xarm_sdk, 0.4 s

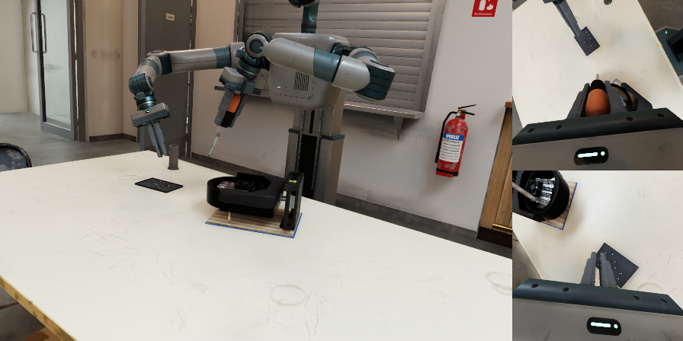R 647 -191 131, 1 49 -87, 57 -72 -40, 9. L 633 78 283, 2 -41 -91, -95 27 -15, 35. Base. Camera 1597 917 475, -78 -57 -26, -60 79 8
right.set_servo_cartesian([647.0, -191.3, 130.8, -155.4, -16.3, 30.7])
right.set_gripper_position(58)
left.set_servo_cartesian([633.2, 77.8, 283.3, -170.8, -22.6, -109.5])
left.set_gripper_position(234)
base.move(0.0, 0.0, 0.0)

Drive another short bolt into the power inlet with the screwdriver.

right.set_servo_cartesian([647.4, -182.0, 107.9, -155.6, -1.2, 2.1])
right.set_gripper_position(62)
left.set_servo_cartesian([623.6, 196.6, 291.9, -180.1, -13.4, -84.1])
left.set_gripper_position(169)
base.move(0.0, 0.1, 0.0)
